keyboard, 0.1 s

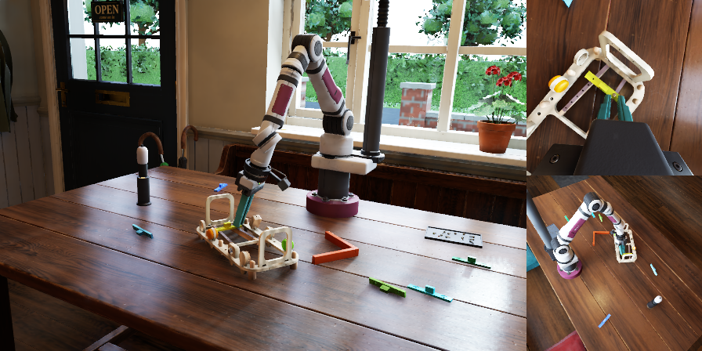R -51 423 1169, -27 95 16, 42 -3 91, 12. Camera 471, 1 24 97, 100 -3 0

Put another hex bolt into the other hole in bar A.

-
